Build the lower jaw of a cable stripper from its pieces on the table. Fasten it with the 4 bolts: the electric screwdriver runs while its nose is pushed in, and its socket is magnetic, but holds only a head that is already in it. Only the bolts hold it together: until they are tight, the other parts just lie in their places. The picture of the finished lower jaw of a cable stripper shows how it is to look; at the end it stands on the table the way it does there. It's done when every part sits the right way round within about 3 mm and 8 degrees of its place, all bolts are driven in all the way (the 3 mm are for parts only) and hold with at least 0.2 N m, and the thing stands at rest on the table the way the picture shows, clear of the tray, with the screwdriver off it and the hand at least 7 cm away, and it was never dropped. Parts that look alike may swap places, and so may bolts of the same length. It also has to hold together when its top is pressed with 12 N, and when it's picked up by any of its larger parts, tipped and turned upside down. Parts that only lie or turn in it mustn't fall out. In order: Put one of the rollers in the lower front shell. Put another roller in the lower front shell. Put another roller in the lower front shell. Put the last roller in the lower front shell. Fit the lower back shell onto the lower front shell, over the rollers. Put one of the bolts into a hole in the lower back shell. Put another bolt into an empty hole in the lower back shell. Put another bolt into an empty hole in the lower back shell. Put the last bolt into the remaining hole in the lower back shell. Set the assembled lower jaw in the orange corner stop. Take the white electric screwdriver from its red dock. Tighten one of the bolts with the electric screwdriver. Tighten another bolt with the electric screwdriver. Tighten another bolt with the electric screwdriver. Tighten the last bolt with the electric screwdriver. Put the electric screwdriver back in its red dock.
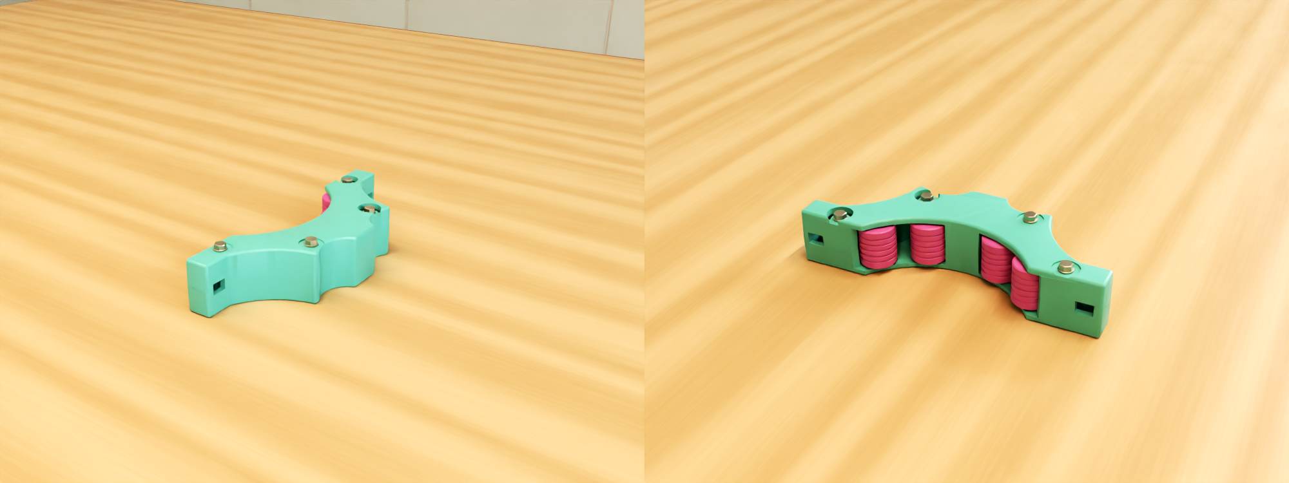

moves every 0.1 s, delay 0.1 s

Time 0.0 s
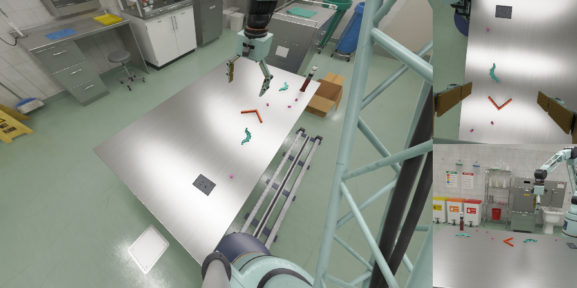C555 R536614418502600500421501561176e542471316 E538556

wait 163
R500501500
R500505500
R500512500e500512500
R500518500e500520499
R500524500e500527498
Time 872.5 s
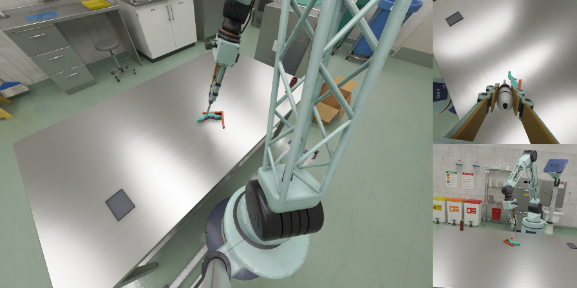C555 R494616408475596485485512598034e528449340 E470556

R503497501504483498500
R504498501505484498500
R505497501505484498500
R504497501505483498500
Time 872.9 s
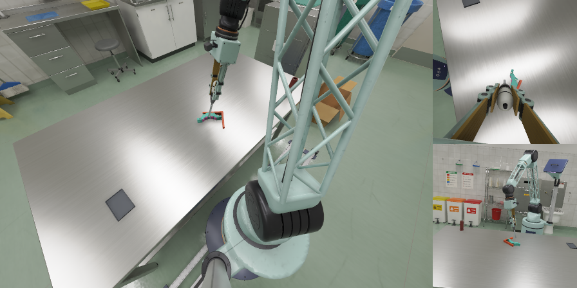C555 R496615408481597486461506592034e526448339 E470556

R504497501505483497500
R504497500505483497500
R504497500505483497500
R504497501505483497500
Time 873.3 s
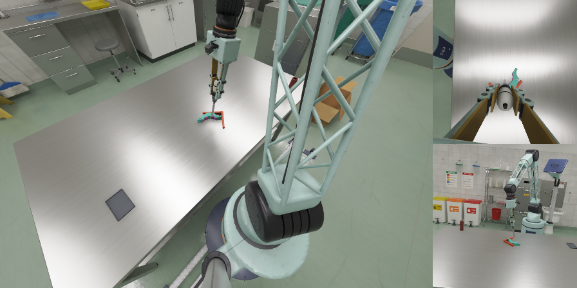C555 R498614409487599488441502581034e525447336 E470556

R505498501505483497500
R505498501505483498500
R504499501505484498500
R504499500504484497500
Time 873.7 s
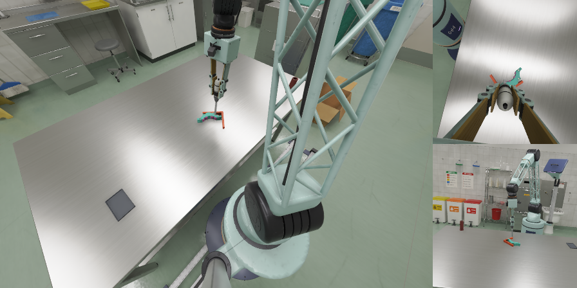C555 R500614409494600494420499560034e524446332 E470556

R504500501505483497500
R503501501504484497500
R502502500504486498500
R501502500503488498500
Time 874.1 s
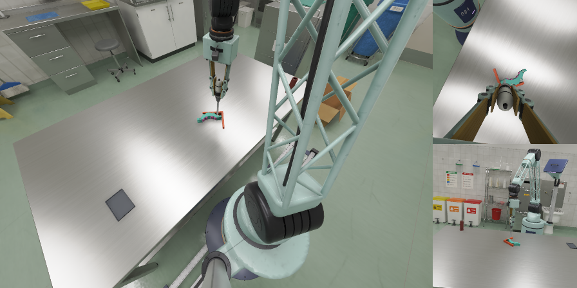C555 R501614410499600500408499539034e523445330 E470556

R501501500503490498500
R500503500502493499500
R500505500501496499500
R500504500501498500500
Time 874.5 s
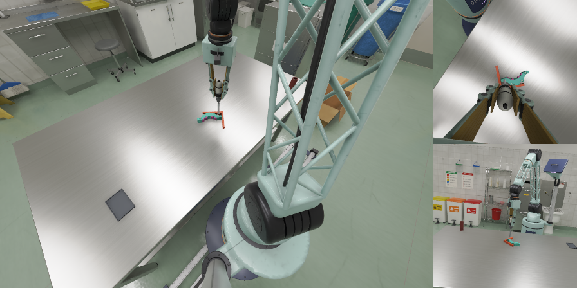C555 R502616410501600504403500526034e522445329 E470556

R500501500500499500500
hold
hold
hold
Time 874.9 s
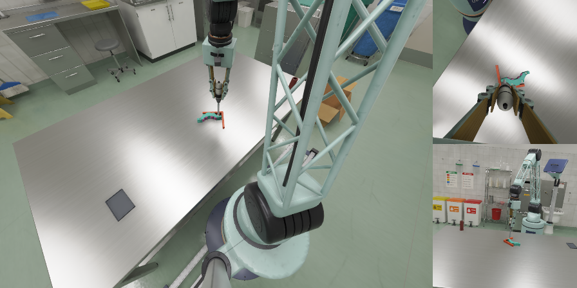C555 R502617410501600504403500525034e522445329 E470556

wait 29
R500501500
R500503501
R500504501
R500503500
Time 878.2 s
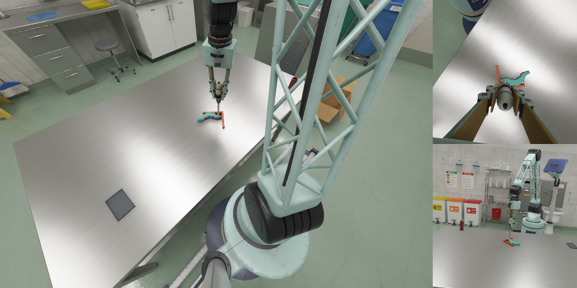C555 R502618410501600504403500525034e522445330 E470556

R500502500
R500502500
R500502500
R500501500
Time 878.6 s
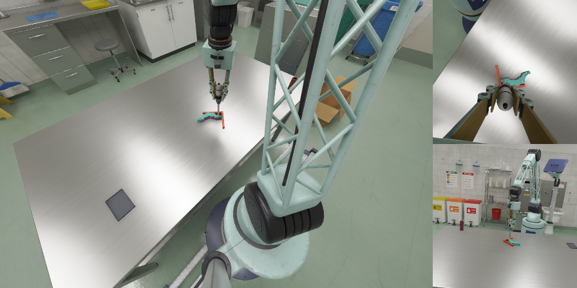C555 R502619410501600504403500525034e522446331 E470556

R500501500
R500502500
hold
R500502500
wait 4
R500502500
R500503500
hold
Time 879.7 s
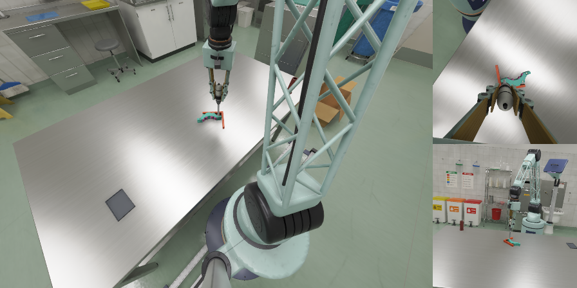C555 R502620410501600504403500525034e522446332 E470556

R500503500
hold
R500503500
hold
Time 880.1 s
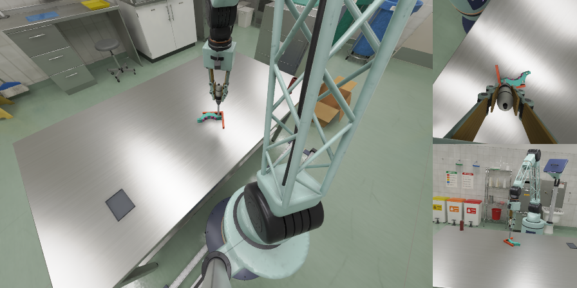C555 R502620410501600504403500525034e521446332 E470556

R500503500
hold
R500503500
R500503500
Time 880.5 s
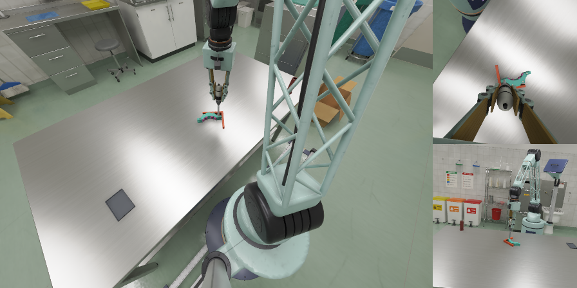C555 R502620410501600504403500525034e521446332 E470556

R500504500
hold
hold
hold
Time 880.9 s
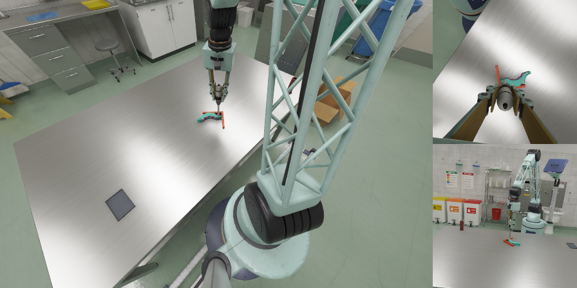C555 R502621410501600504403500525034e521446333 E470556

hold
hold
R500503500
R500505500
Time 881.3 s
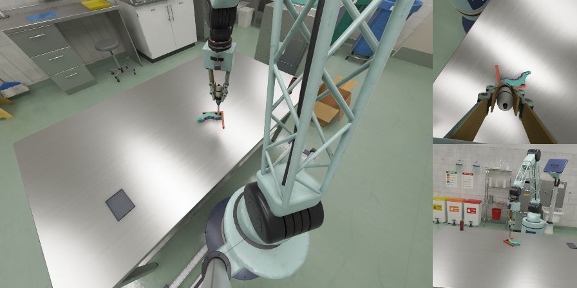C555 R502621410501600504403500525034e521446333 E470556

R500506500
R500506500
hold
R500506500
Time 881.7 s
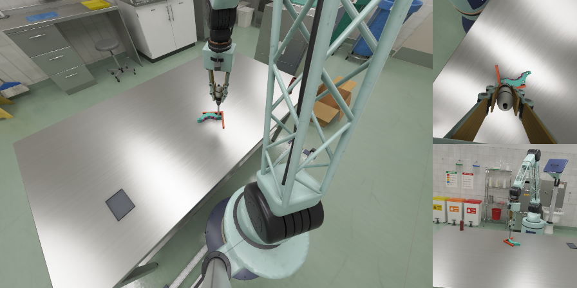C555 R502621410501600504403500525034e521447334 E470556

hold
R500507500
hold
hold
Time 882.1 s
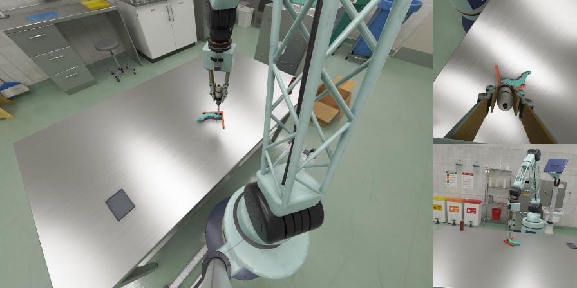C555 R502622410501600504403500525034e521447334 E470556

R500507500
hold
hold
R500507500
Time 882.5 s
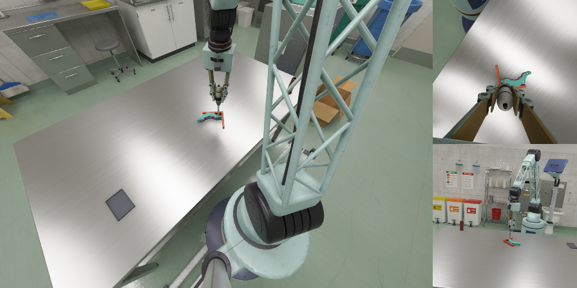C555 R502622410501600504403500525034e521447334 E470556

hold
hold
hold
R500507500
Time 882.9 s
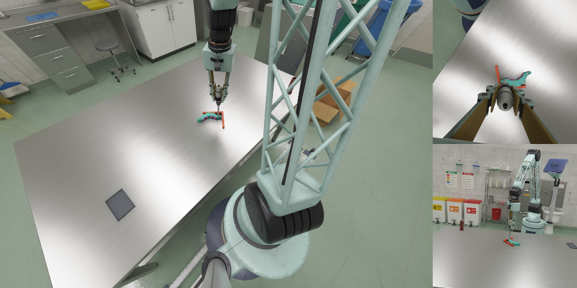C555 R502622410501600504403500525034e521447334 E470556

hold
hold
hold
hold
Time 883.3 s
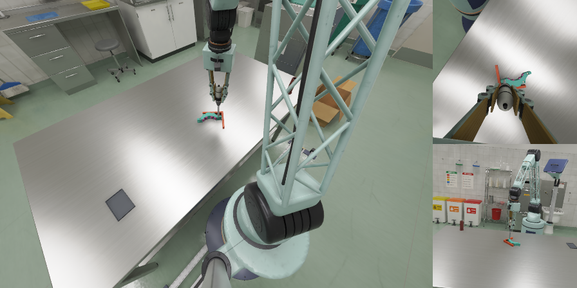C555 R502622410501600504403500525034e521447334 E470556

R500507500
hold
hold
hold
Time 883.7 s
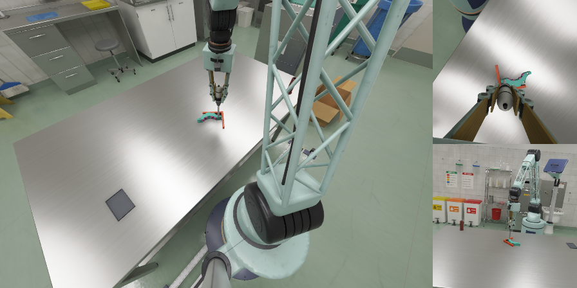C555 R502622410501600504403500525034e521447334 E470556

hold
hold
R500507500
hold
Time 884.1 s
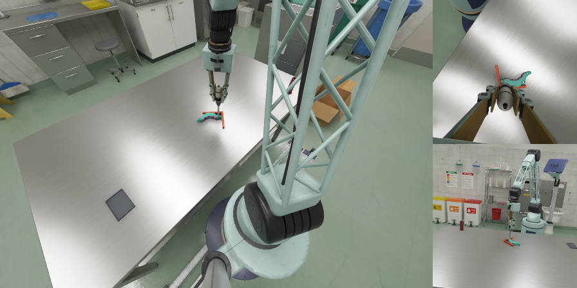C555 R502622410501600504403500525034e521447334 E470556

hold
hold
hold
hold
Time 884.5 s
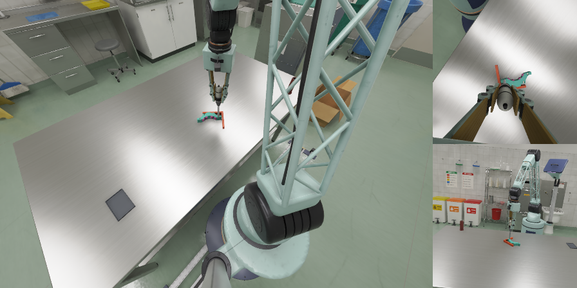C555 R502622410501600504403500525034e521447334 E470556

hold
hold
hold
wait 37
R500503500
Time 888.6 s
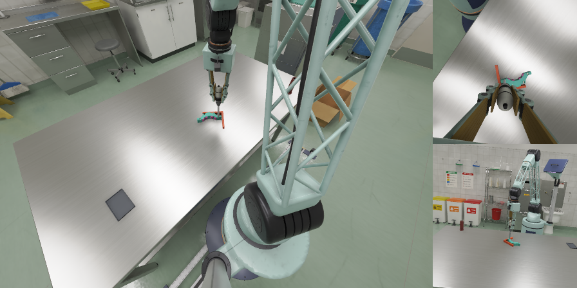C555 R502622410501600504403500525034e521447334 E470556

R500497500
R497496499501500497500
R492499498502500494500
R485500497502500490500
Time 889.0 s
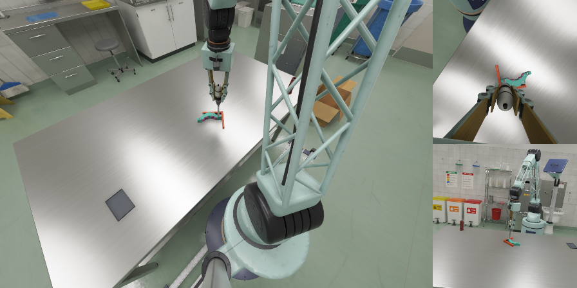C555 R501621410504600504403503525034e520447333 E470556

R482501497502500488500
R481502498503499487500
R482503498502499487500
R483504497502500489500
